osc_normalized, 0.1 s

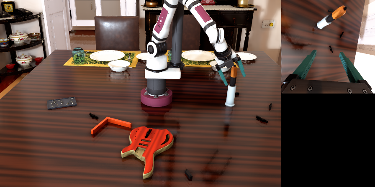R 192 346 970, -26 45 -85, -6 87 48, 74. Camera 1430 4 1467, -90 -6 -42, -6 100 -1

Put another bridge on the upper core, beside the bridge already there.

[-0.054, 0.084, -0.003, -0.004, -0.072, 0.086, -0.85]
